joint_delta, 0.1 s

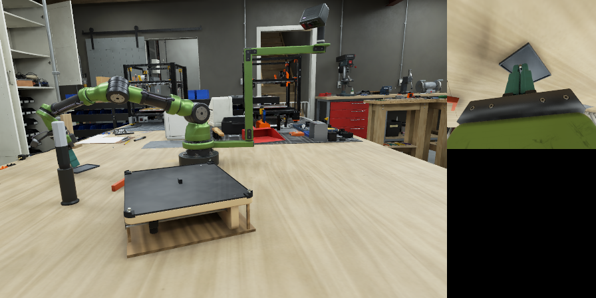R joints 54 68 -56 62 8 101 98, 67 -500 34, -20 23 -95, -76 -65 0, 6. Camera 1141 149 301, -98 -4 -20, -3 100 -3

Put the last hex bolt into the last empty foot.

R458454502552472471438494
